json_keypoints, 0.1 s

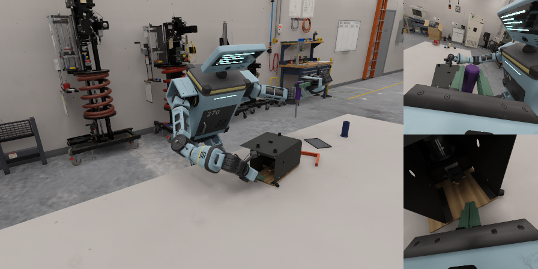R 635 -154 21, 8 82 -57, 100 -9 0, 0. L 493 251 387, -9 -99 -8, -100 9 0, 27. Base. Camera 1352 -924 624, -79 50 -35, 54 84 -4
{"right": {"points": [626.2, -252.2, 89.0, 625.5, -153.0, 20.9, 645.4, -154.8, 20.9]}, "left": {"points": [503.8, 369.7, 396.4, 469.6, 252.7, 386.6, 516.7, 248.5, 386.5]}, "base": [0.0, 0.0, 0.000]}

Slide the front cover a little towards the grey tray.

{"right": {"points": [626.1, -255.2, 92.0, 622.6, -155.7, 23.8, 648.5, -158.1, 23.9]}, "left": {"points": [503.6, 369.7, 397.0, 482.8, 251.5, 387.1, 503.2, 249.7, 387.0]}}
